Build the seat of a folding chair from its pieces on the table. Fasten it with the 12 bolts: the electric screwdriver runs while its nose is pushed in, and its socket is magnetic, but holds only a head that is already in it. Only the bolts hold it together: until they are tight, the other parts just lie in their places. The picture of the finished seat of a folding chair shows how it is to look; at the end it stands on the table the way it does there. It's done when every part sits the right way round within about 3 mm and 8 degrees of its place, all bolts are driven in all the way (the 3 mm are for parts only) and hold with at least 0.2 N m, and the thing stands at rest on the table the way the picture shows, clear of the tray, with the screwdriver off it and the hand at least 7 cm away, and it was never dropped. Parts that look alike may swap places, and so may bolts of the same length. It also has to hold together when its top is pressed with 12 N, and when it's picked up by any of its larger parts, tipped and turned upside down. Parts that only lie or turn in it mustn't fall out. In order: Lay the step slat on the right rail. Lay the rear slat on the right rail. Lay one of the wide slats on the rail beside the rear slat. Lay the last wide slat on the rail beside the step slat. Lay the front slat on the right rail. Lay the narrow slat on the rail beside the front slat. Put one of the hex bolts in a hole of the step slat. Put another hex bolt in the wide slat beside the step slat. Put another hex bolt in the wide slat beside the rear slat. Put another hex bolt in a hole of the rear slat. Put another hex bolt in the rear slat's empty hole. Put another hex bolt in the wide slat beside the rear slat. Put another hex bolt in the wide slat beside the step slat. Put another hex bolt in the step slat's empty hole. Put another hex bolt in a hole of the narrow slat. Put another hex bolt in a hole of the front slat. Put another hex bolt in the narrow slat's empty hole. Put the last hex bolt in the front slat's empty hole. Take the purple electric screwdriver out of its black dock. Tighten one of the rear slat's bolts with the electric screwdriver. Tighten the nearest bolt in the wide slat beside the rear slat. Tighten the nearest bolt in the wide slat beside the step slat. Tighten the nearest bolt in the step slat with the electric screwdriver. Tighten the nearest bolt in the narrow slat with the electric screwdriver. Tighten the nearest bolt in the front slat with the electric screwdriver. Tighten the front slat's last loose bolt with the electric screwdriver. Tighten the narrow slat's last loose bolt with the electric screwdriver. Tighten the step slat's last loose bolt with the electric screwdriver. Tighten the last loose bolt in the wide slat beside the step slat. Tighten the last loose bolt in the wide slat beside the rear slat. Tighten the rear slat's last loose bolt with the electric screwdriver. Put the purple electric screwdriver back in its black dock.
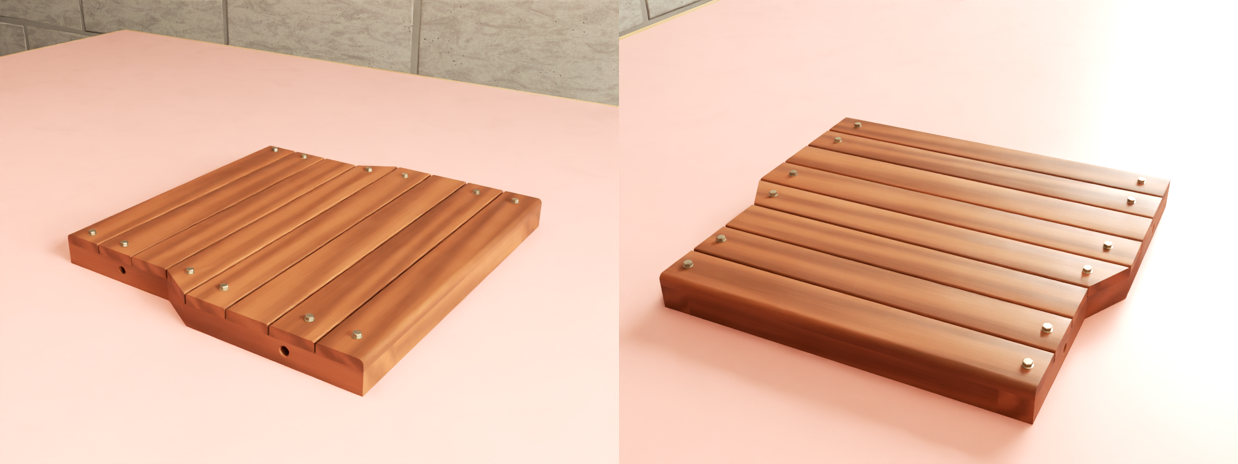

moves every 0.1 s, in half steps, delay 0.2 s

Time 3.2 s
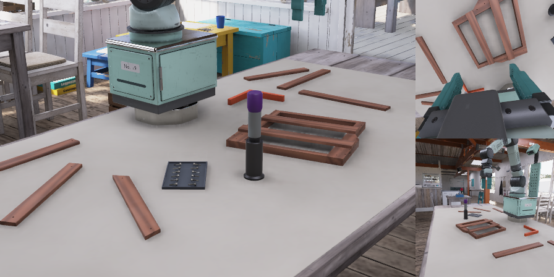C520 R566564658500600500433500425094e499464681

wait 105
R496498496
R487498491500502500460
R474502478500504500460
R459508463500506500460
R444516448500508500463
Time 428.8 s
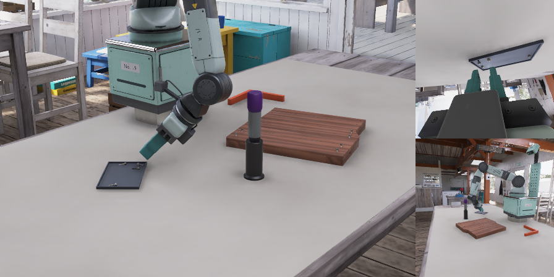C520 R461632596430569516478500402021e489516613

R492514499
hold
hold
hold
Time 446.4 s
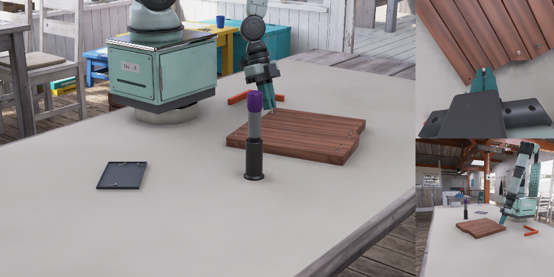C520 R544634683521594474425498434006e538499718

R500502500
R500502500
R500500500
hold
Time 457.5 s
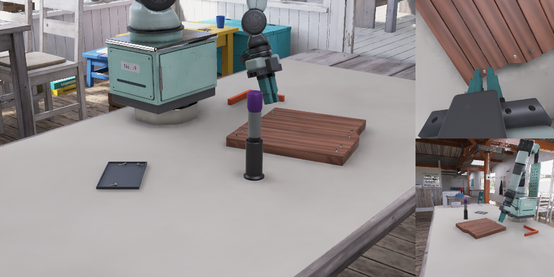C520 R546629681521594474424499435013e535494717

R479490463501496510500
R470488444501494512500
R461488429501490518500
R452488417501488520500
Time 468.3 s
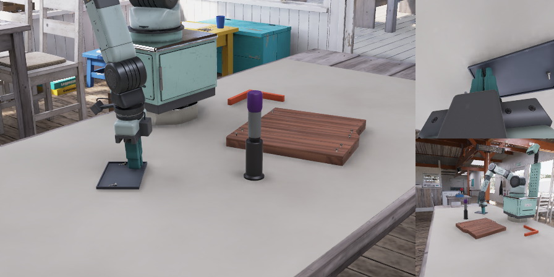C520 R455642598503599511477512403007e433509618

R502490498
R508480495496500500500
R518472493490500503500
R525470490484500503500
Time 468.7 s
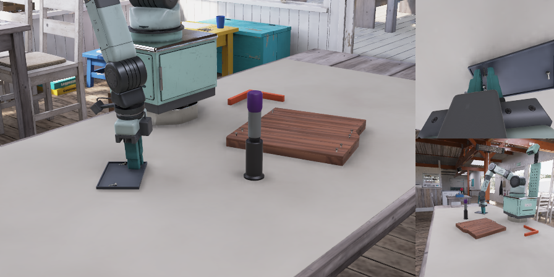C520 R455641598503599511477512403014e433508618

R523476490486500503500
R518484493490500503500
R510492495494500502500
hold
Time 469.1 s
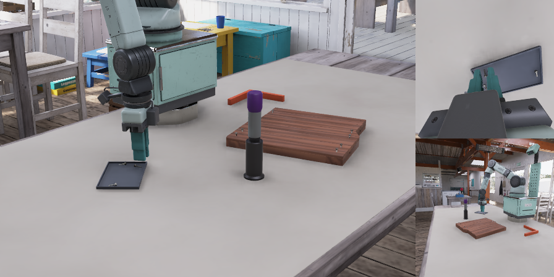C520 R460635596501600502477503403014e442500619

hold
hold
hold
hold
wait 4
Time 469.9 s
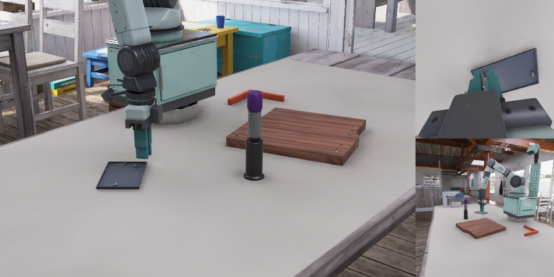C520 R461634596500600500477500403014e446499619

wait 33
R500498500500500498500
R500494500498500496500
R496492502497500486500
R494492504494500474500
R490496507491500463500
R490500507489500453500e328554563
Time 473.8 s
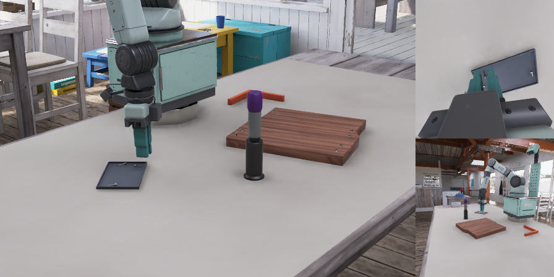C520 R461633596502600499477499403014e442498621

R488504507489500453500
R492510505489500461500
R496514502492500475500
R498514502497500486500
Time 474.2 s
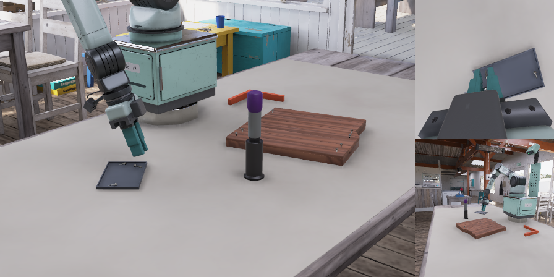C520 R459633597534594492477500403014e409508632

R498510502500500494500
R500504500
hold
hold
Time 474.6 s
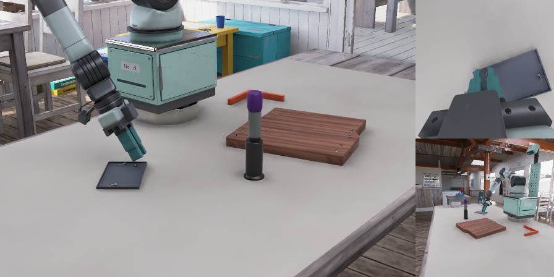C520 R458635598546588489477500403014e396519639

hold
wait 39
R500502500497500492500
R500506500497500482500
R498506500494500478500
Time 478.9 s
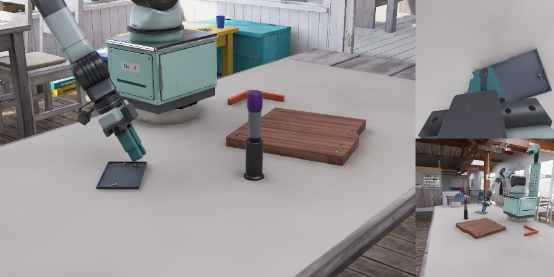C520 R458636597546588489477500403014e396519639

R498506500494500476500
R498506500494500476500
R500506500494500476500
R500504498494500478500
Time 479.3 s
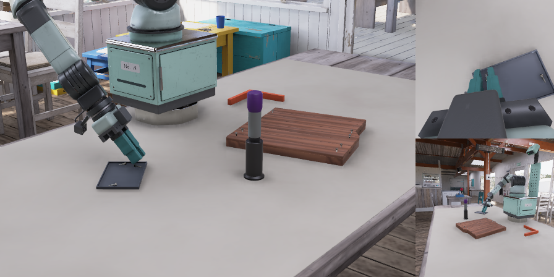C520 R458637598560579486477500403014e385533649

R498504500494502476500
R496506500494502476500
R496506500494500476500
R498504500497500484500
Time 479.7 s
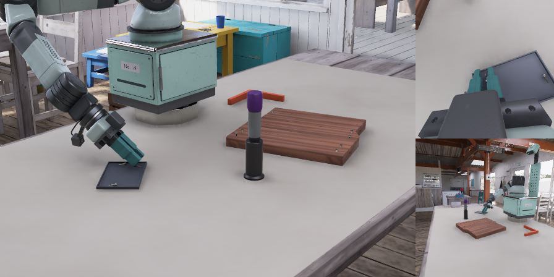C520 R458638598572567483477500403014e377551662

R500504500
R500504500
R500504500500500500500
R500504500
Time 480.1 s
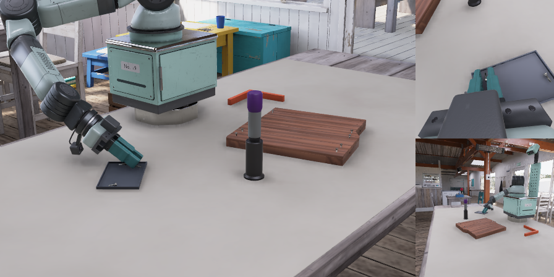C520 R457639597578560482477500403014e376562669

hold
R500500500
hold
hold
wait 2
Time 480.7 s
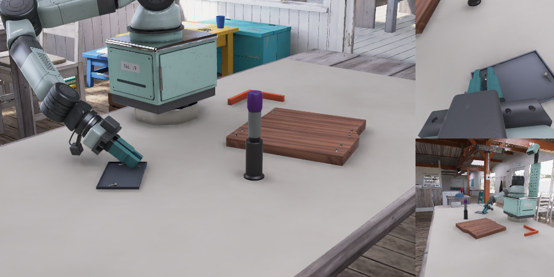C520 R457639597578560482477500403014e376563669

hold
R500500500500500500487
hold
hold
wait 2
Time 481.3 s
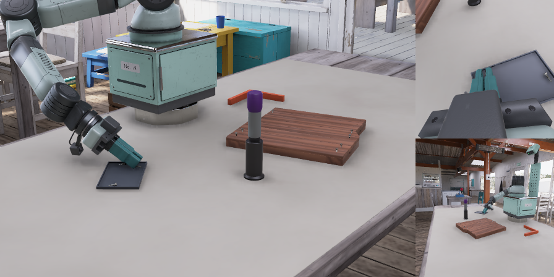C520 R457639597578560482477500403006e376562669

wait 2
R500494502
R500488502
R500480502
R500474500
R500476500
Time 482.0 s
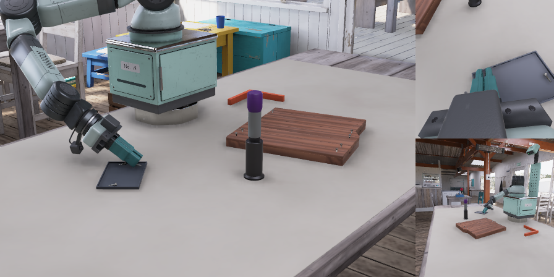C520 R457638598578560482477500403006e376561669

R500482500
R500488500
hold
hold
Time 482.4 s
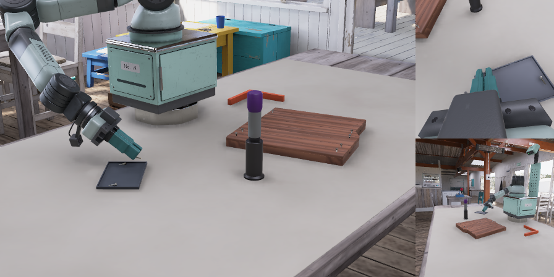C520 R457633598578560482477500403006e375558670

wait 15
R502498500
R506494502500500502500
R520488503500500504500
R540486505503502510500
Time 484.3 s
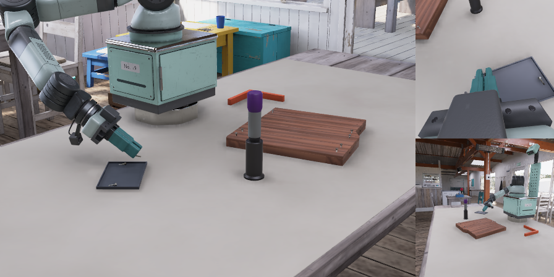C520 R457633598578560482477500403006e375557670

R565484507505502516500
R585484510505502520500
R595486513506504524500
R600486519506504526500
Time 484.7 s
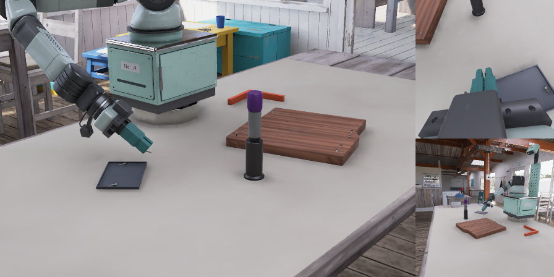C520 R466630599573566482476501403006e378546661

R596488523506504526500
R594488529508504523500
R597488535508504525500
R593490541506502526500
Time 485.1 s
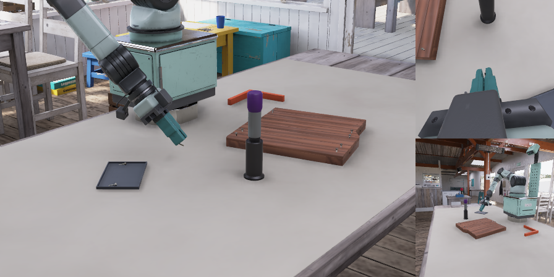C520 R486627603560578483473500404006e406515631

R590494548506502526500
R586496556508504525500
R587496562508504525500
R585496564508502525500
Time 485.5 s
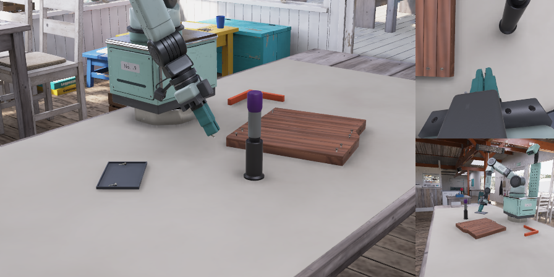C520 R503625610546587485471500404006e451496620

R581498566510502525500
R582498576510502527500
R574498581508504525500
R568498581508504525500
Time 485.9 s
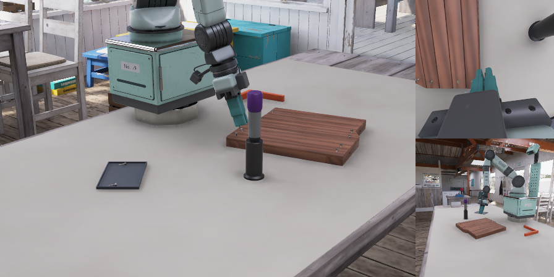C520 R521625623529595490468499405006e490488630

R564502586510502525500
R561504588510502525500
R553504590510502525500
R549504599510502525500
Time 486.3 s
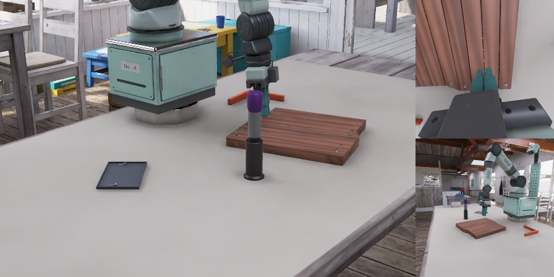C520 R537624642508600496465499406006e518486654

R545504601510502525500
R540508603510504525500e550530603
R535510600510504523500
R531512600510502521500
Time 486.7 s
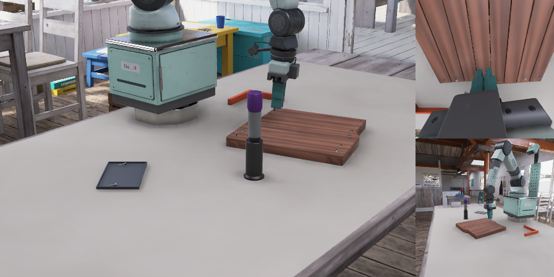C520 R548625662489599503463499407006e533490679

R522516583509502519500
R517522567507502516500
R509522543505502510500
R504518522
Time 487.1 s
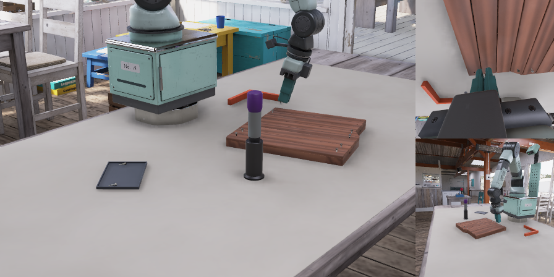C520 R554627680475596509461499408006e540497694

R502512506
hold
R500502500
hold
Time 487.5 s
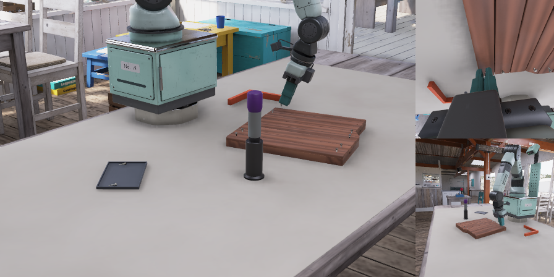C520 R555631688469594512460499408006e543502697

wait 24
R496502500
R494502502
R492502503
R494502502
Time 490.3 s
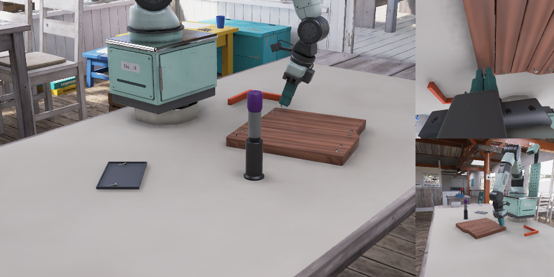C520 R555632688469594512460499408006e543502697

R492502501500502500500
R492502501
R492504501
R492504503
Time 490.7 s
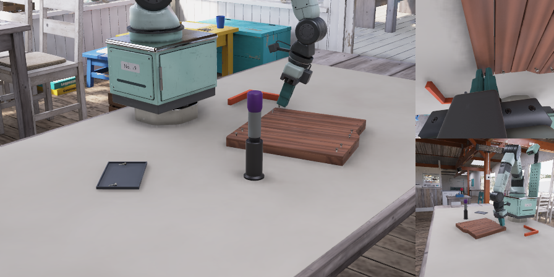C520 R553632689469594512460499408006e543502697

R494504500
hold
R500502500
R500504500
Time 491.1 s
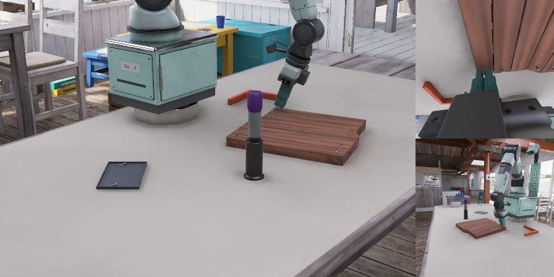C520 R552633689469594512460499409006e543502696

hold
R502502500
R502502500
R500500500
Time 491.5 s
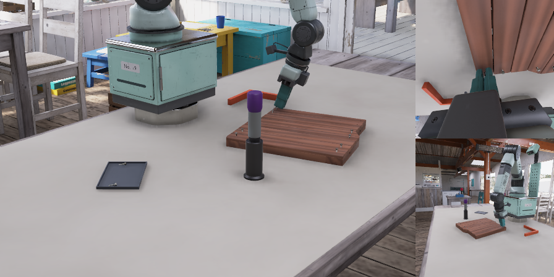C520 R552634689469594512460499409006e543502696

hold
hold
hold
hold
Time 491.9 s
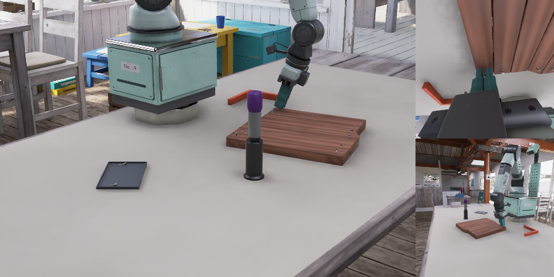C520 R552634689469594512460499409006e543502696

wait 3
R502502500
R502502502
R502502502
R502502502
R502504502
hold
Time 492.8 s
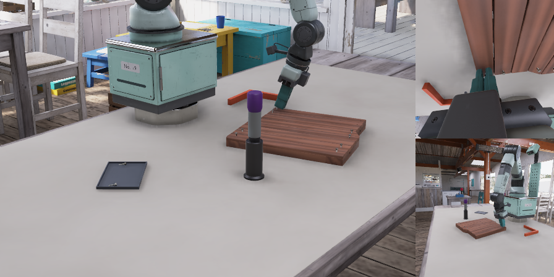C520 R552634689469594512460499409006e543503697

R502502502
hold
R500502500
hold
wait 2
